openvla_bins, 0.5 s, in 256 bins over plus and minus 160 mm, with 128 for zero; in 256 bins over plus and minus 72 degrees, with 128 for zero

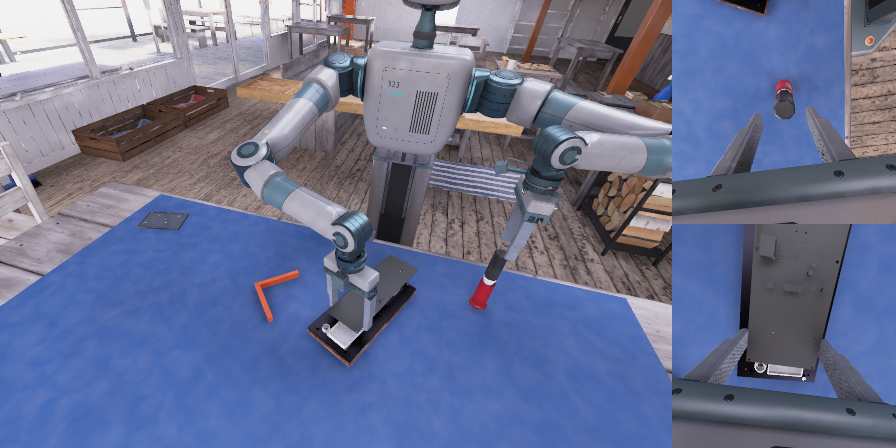R 36 225 806, 2 81 59, 75 38 -55, 100. L 429 53 785, -4 79 61, 29 -57 77, 64. Base. Camera 726, 4 -79 -61

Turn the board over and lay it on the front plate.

122 132 122 126 130 126 180 128 128 128 128 128 128 127 128 128 128
